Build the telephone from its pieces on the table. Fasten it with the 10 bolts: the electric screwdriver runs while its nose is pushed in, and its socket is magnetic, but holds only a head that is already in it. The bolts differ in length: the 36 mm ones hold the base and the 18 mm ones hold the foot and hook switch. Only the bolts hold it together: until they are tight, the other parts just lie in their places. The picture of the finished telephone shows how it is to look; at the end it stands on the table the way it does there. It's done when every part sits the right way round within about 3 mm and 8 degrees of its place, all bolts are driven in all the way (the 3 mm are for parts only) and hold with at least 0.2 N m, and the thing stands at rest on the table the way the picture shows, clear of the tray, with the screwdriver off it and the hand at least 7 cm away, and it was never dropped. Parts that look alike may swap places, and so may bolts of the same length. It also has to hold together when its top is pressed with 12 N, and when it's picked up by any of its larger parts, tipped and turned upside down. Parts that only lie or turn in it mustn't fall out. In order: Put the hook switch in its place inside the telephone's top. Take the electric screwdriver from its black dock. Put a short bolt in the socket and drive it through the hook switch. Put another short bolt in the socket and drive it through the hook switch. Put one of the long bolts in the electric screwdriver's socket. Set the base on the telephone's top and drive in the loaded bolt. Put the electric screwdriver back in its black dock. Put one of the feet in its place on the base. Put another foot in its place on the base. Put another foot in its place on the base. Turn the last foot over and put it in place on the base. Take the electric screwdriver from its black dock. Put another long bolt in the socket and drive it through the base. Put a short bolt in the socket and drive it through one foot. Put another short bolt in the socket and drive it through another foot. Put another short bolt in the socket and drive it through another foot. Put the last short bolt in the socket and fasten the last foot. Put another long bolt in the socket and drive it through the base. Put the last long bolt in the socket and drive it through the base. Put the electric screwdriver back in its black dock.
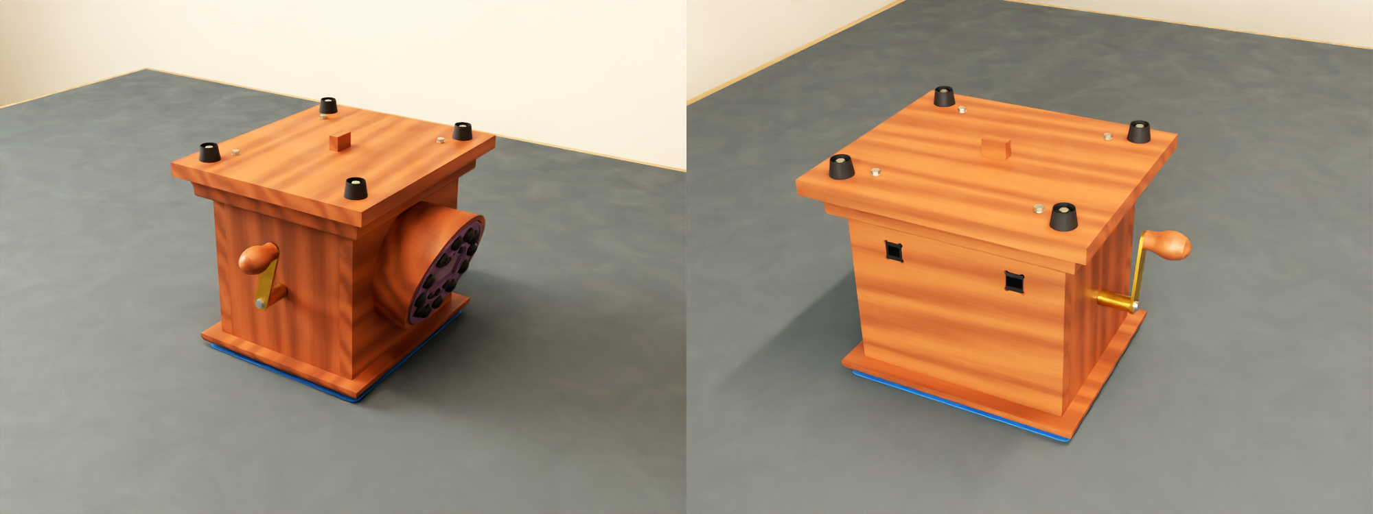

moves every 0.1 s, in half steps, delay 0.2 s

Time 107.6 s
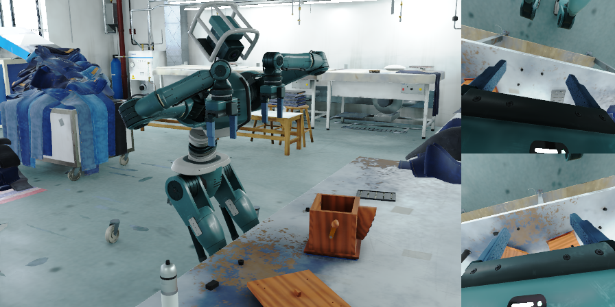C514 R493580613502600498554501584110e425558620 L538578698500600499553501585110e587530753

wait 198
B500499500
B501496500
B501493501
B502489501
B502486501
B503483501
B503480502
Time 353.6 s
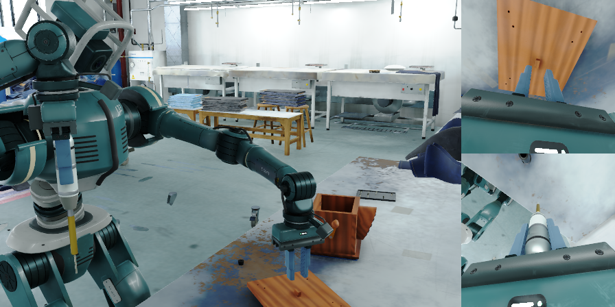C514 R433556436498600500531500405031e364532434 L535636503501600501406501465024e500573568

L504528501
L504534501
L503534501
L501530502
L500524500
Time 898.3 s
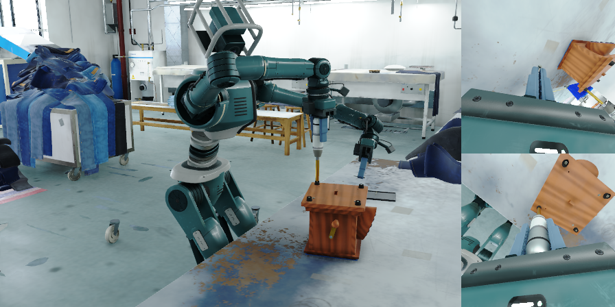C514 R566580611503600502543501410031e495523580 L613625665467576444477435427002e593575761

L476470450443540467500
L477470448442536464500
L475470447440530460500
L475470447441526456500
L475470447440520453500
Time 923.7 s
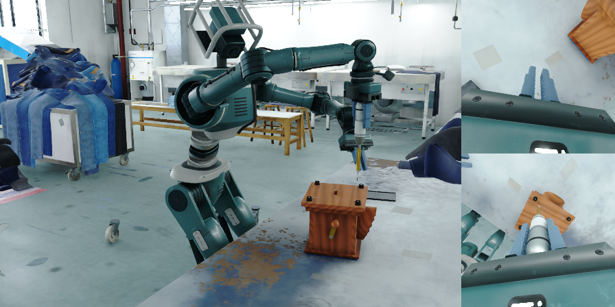C514 R594567597501600501543501410031e518522593 L613618658515584447407495465011e593573763

L524520550537438524503
L523520552531434526500
L523520549523432523500
L521518548516428520497
L524516547511424517500
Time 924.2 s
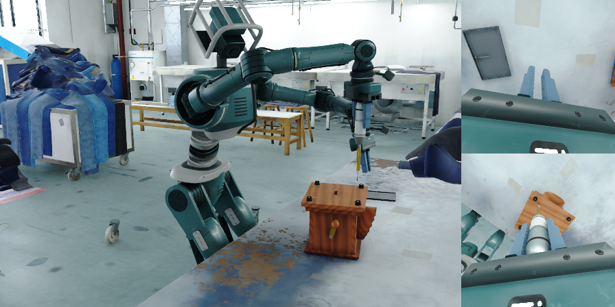C514 R594567597501600501543501410031e518522594 L620623671513598487442497418014e595569753

L525516545506420513500
L526516544504420512500e501502510
L527516542501422510500
L527516542500422507500
L527516542501420506500
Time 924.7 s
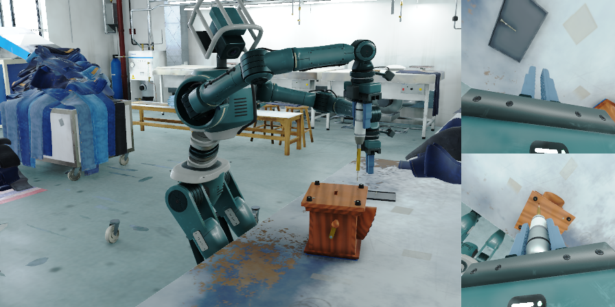C514 R594567597501600501543501410031e518522594 L627628682502600500508500400011e595570752

L530518542501420503503
L528518540500422500500
L527518539500426500500
L523524537500434500497
L519534532500446500500
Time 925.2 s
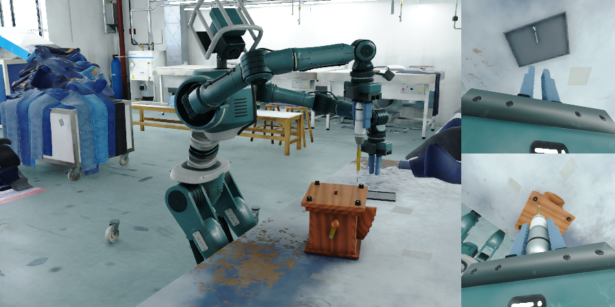C514 R594567597501600501543501410031e518522594 L635632693499600500572501430014e595572757

L513540523500462500500
L507540514500478500500
L503536509500490500500
L502526504
L502518501
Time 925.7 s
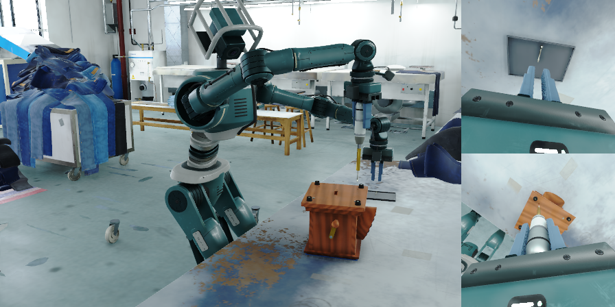C514 R594567597501600501543501410031e518522594 L640641700499600500592501461013e593576760

L500508500
hold
hold
L500498500500498500503
hold
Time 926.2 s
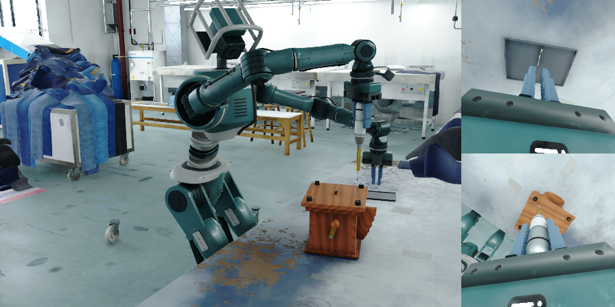C514 R594567597501600501543501410031e518522594 L640644700499600500592501461011e593578759

L500500500500500500497
hold
hold
hold
hold
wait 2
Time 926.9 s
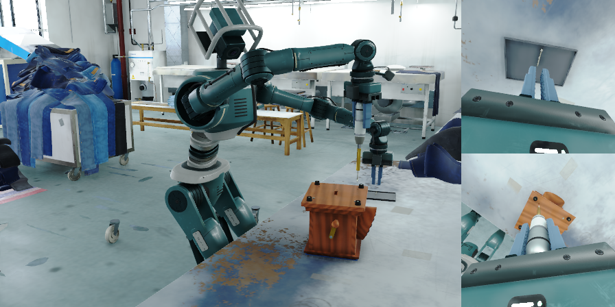C514 R594567597501600501543501410031e518522594 L640644700499600500592501462010e593578759

hold
hold
hold
hold
hold
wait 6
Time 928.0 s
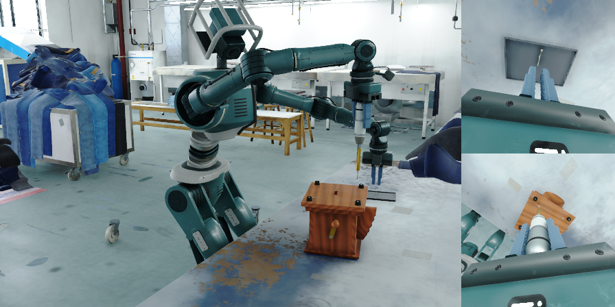C514 R594567597501600501543501410031e518522594 L640644700499600500592501462010e593578759

hold
hold
hold
hold
hold
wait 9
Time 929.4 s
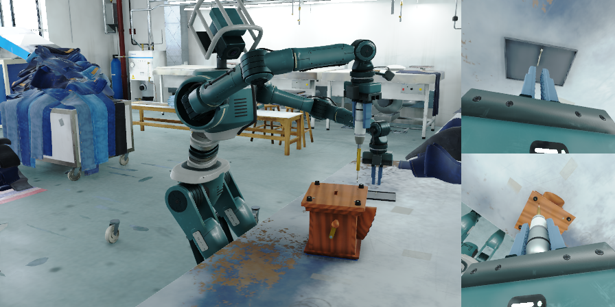C514 R594567597501600501543501410031e518522594 L640644700499600500592501462010e593578759

hold
hold
hold
hold
hold
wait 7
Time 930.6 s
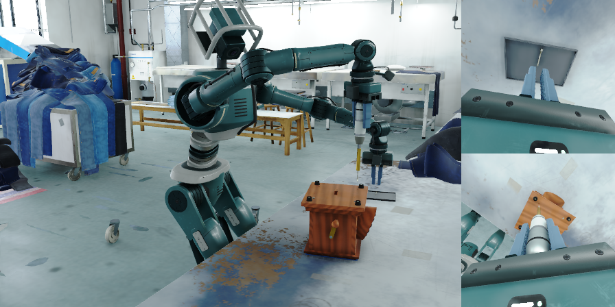C514 R594567597501600501543501410031e518522594 L640644700499600500592501462010e593578759

hold
hold
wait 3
R500506500 L501510506
R500514500e498498496 L505522511
R500522500 L506534516
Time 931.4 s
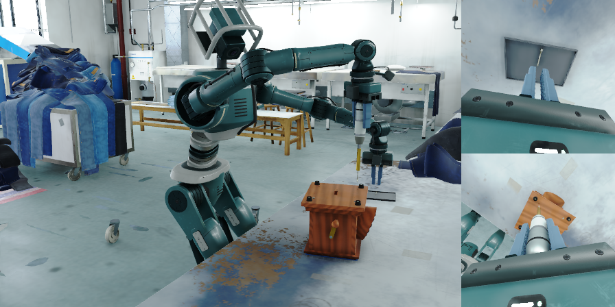C514 R594567597501600501543501410031e518522594 L640644700499600500592501462010e593578759

R502526501 L506540516
R502522501 L504538512
R502516501 L503528507
R500510500 L501520503
R500510500 L501512503
